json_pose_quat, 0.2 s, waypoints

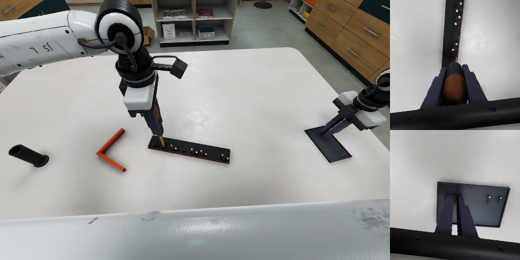R 436 -546 17, 0 1 -100, -99 -12 0, 9. L 404 96 162, 0 0 -100, -100 0 0, 32. Base. Camera 141 -4 520, 56 -3 -83, -5 -100 0
{"right": {"position": [0.436, -0.546, 0.017], "rotation": [0.002, -0.750, 0.662, 0.002], "gripper": 0.009}, "left": {"position": [0.404, 0.096, 0.162], "rotation": [0.002, -0.706, 0.708, 0.000], "gripper": 0.032}, "base": [0.000, 0.000, 0.000]}

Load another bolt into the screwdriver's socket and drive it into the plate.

{"right": {"position": [0.436, -0.547, 0.014]}, "left": {"gripper": 0.022}}
